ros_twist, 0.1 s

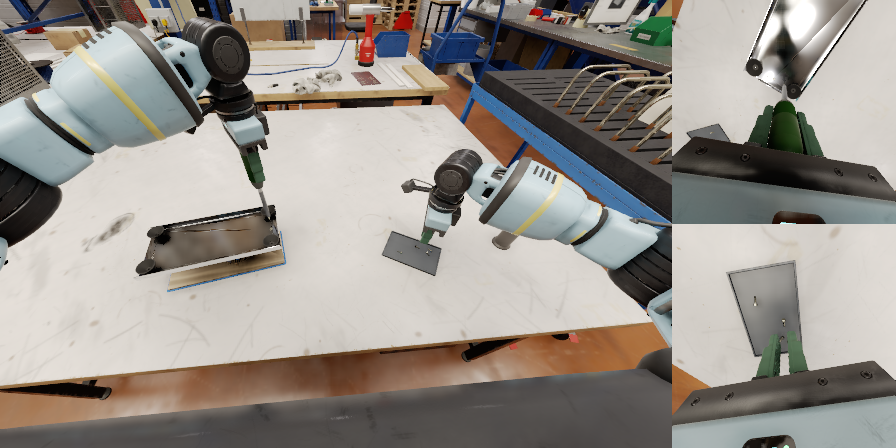R 541 -273 61, 0 0 -100, 90 -44 0, 12. L 605 135 247, 0 0 -100, 87 49 0, 31. Base. Camera 195 -6 537, 65 -5 -76, -8 -100 0

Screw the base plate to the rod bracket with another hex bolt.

right_twist: {linear: {x: 0.000, y: 0.000, z: 0.000}, angular: {x: 0.00, y: 0.00, z: 0.00}}
right_gripper: {position: 0.012}
left_twist: {linear: {x: 0.003, y: 0.004, z: -0.011}, angular: {x: 0.00, y: 0.00, z: 0.00}}
left_gripper: {position: 0.001}
cmd_vel: {linear: {x: 0.000, y: 0.000}, angular: {z: 0.00}}
